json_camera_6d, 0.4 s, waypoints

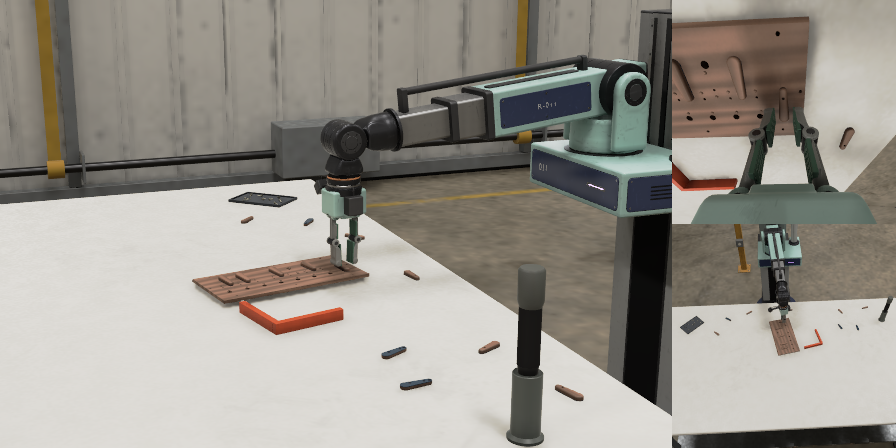R 16 62 1955, 1 97 26, 87 -14 48, 23. Base. Camera 601, -1 -97 -26
{"arm": {"position": [0.016, 0.062, 1.955], "rotation": [-0.502, -0.221, 0.836, 0.865, -0.135, 0.483], "gripper": 0.023}, "base": [0.000, 0.000, 0.000]}

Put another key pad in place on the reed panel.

{"arm": {"position": [0.085, 0.042, 1.950], "rotation": [-0.512, -0.218, 0.831, 0.859, -0.137, 0.493], "gripper": 0.030}, "base": [0.000, 0.000, 0.000]}
